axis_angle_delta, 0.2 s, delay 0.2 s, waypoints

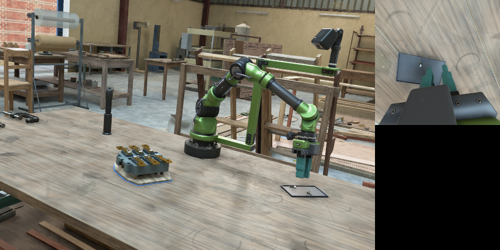R 152 506 84, 18 11 -98, 92 -36 13, 23. Camera 1481 820 532, -83 -51 -23, -54 83 10

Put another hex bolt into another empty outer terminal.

position: -2.9 1.0 -2.1; rotation: -0.46 0.82 -0.35 8.6; gripper: 2.0
